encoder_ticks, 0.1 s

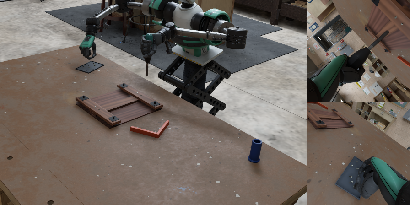R joints 87 78 -80 104 97 -47 2, 549 -291 800, -10 20 -97, 92 39 -1, 1, tips 17 35 105, 18 59 107, 7 43 68, -10 41 60, -21 40 55. L joints 124 63 -104 130 20 -75 -6, 598 245 1021, 69 71 -10, -68 70 21, 0, tips 36 -65 102, 20 -36 73, 5 -36 73, -9 -31 71, -22 -29 69. Torso joints 144. Base. Camera 1787 1589 1714, -60 -65 -47, -75 66 5
3039,2934,1142,3228,3148,1512,2068,1,17,35,105,18,59,107,7,43,68,-10,41,60,-21,40,55,3462,2760,860,3532,2276,1193,1979,0,36,-65,102,20,-36,73,5,-36,73,-9,-31,71,-22,-29,69,144,0,0,2048

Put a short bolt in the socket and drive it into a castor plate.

3014,2927,1135,3214,3152,1540,2049,0,17,36,105,18,57,107,7,44,66,-10,42,59,-21,40,54,3463,2761,862,3532,2284,1193,1978,0,34,-74,96,20,-44,51,5,-43,51,-9,-40,47,-23,-40,44,144,0,0,2048
